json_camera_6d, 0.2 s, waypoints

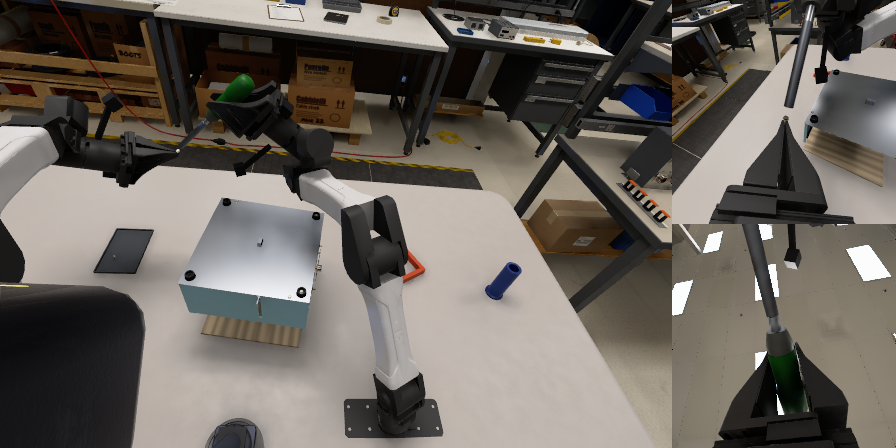R -225 -225 617, -70 -48 -53, 1 73 -68, 29. L -342 -148 696, 77 5 63, 28 87 -41, 1. Camera 1497, 12 -70 -71
{"right": {"position": [-0.225, -0.225, 0.617], "rotation": [-0.712, 0.484, 0.509, 0.013, 0.733, -0.680], "gripper": 0.029}, "left": {"position": [-0.342, -0.148, 0.696], "rotation": [0.570, -0.492, -0.658, 0.279, 0.869, -0.408], "gripper": 0.001}}

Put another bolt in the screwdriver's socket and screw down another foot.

{"right": {"position": [-0.225, -0.225, 0.617], "rotation": [-0.712, 0.484, 0.509, 0.013, 0.733, -0.680], "gripper": 0.019}, "left": {"position": [-0.340, -0.149, 0.694], "rotation": [0.568, -0.497, -0.657, 0.281, 0.867, -0.413], "gripper": 0.000}}
